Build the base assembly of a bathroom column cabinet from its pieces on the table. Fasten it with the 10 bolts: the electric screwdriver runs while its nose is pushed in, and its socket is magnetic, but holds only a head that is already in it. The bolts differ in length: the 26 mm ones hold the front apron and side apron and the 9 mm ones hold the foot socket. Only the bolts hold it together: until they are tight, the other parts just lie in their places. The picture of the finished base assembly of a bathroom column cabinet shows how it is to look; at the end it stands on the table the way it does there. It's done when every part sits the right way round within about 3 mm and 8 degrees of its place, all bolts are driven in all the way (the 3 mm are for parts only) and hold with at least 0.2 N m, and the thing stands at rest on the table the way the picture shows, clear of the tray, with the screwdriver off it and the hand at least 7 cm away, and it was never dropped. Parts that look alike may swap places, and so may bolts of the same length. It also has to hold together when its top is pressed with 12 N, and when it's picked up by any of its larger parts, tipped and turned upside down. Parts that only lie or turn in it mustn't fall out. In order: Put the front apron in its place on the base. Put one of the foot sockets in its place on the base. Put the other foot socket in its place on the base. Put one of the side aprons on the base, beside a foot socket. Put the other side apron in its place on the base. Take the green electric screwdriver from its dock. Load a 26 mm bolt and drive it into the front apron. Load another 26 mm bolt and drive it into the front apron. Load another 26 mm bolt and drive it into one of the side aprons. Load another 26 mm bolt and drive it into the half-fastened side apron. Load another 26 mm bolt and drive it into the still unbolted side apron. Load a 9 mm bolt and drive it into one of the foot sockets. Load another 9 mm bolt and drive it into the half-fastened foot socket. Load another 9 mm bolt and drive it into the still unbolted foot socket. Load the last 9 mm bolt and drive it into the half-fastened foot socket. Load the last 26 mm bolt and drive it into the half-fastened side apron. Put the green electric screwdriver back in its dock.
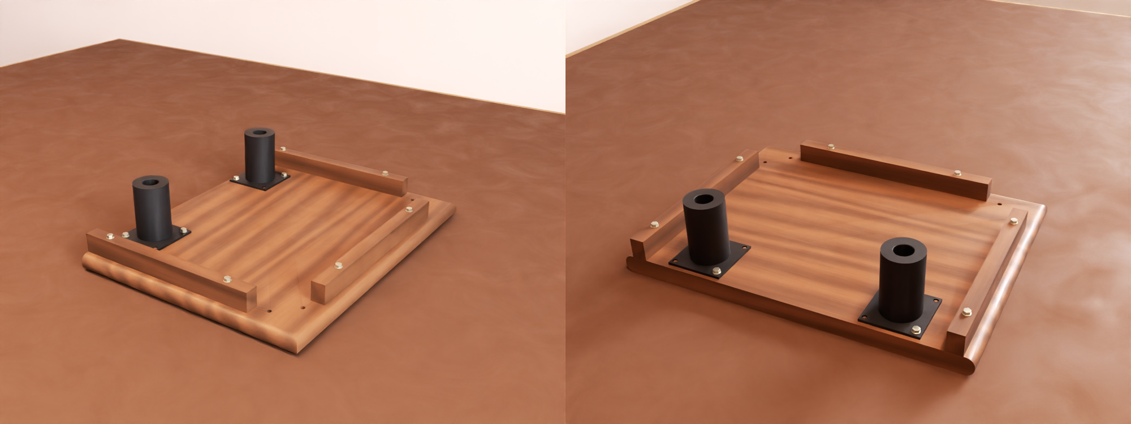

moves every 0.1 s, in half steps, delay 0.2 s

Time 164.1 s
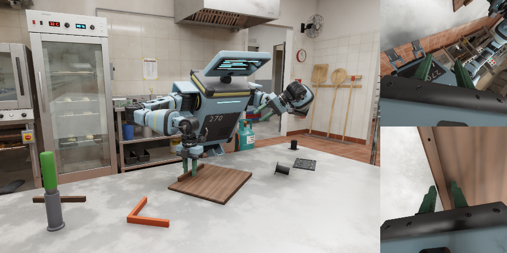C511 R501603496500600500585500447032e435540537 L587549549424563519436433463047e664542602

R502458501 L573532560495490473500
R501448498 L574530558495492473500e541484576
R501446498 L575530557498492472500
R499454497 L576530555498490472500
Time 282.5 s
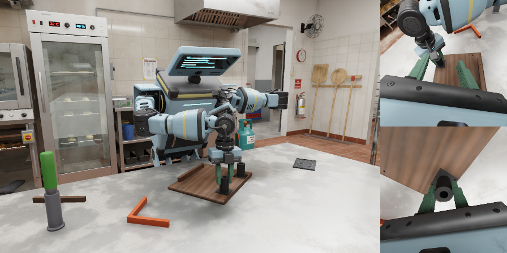C511 R533595456499600500597501523033e459541479 L529550491475545415424545547058e616528562

R500508500
hold
hold
hold
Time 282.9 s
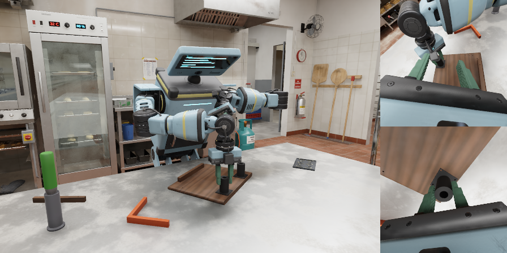C511 R533595456500600500597500523033e459541479 L529550491475545415424545547058e616528562

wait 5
Re506548510
hold
hold
hold
hold
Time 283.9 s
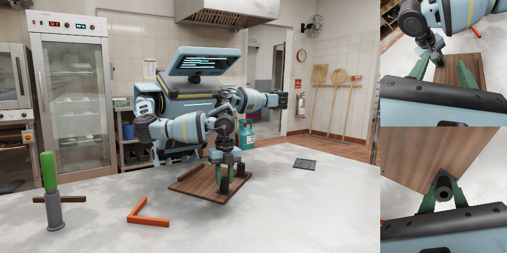C511 R533595456500600500597500523033e460547480 L529550491475546415424545547058e616528562

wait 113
R500506500500500500514
hold
hold
hold
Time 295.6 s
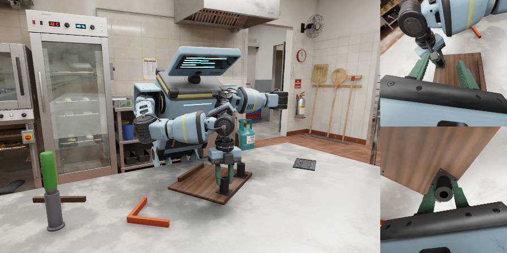C511 R533596456500600500597500523042e460547480 L529550491475545415424545547058e616528562

R500500500500500500507
hold
hold
hold
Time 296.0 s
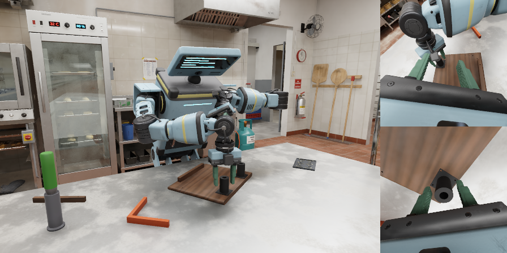C511 R533596456500600500597500523054e460547480 L529550491475545415424545547058e616528562

R502496501
R502488501
R500478500
R500464500
R500450500
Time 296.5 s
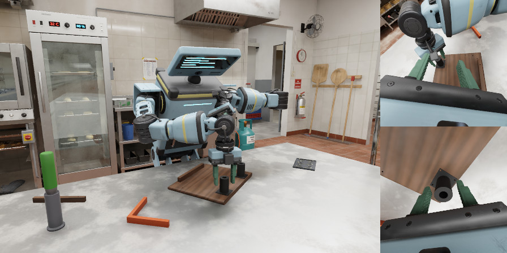C511 R533595456500600500597500523054e460547480 L529550491475545415424545547058e616528562

R500446500
R500450500
R500462500
R500476500
